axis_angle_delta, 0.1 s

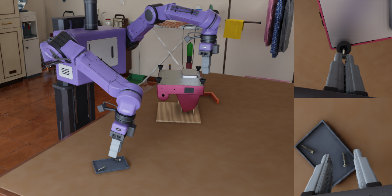R 590 -369 44, -23 -12 -97, -47 88 0, 38. L 637 129 245, 0 0 -100, -25 97 0, 6. Base. Camera 1325 -1069 587, -61 72 -33, 76 65 1

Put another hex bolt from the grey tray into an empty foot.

right position: 0.0 0.0 0.0
left position: 0.0 -0.1 -0.2; gripper: 0.0
base: 0.0 0.0 0.0
